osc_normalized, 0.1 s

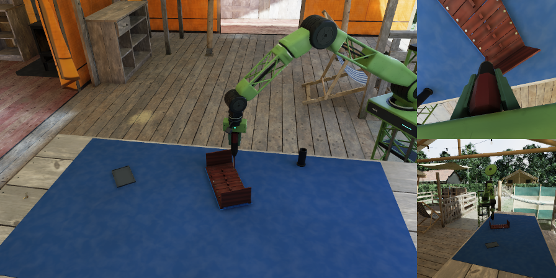R 1021 -146 171, 1 0 -100, 83 -56 0, 34. Base. Camera 1643 1026 1097, -32 -77 -56, -92 40 -3

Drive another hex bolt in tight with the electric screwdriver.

[0.003, 0.033, 0.031, 0.000, 0.000, 0.000, 0.98, 0.000, 0.000, 0.000]
